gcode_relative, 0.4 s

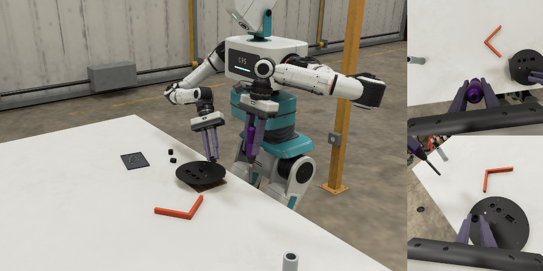R 341 79 103, 21 58 -78, 62 -70 -36, 20. L 360 334 236, 17 1 -98, 5 -100 0, 33. Base. Camera 1081 1237 751, -48 -79 -38, -85 52 -2

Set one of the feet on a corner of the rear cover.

T1 G91 G1 X-21.1 Y32.8 Z-5.5 A-12.0 B-14.1 C19.3 S0.4
T2 G91 G1 X0.0 Y0.0 Z0.0 A0.0 B0.0 C0.0 S23.1
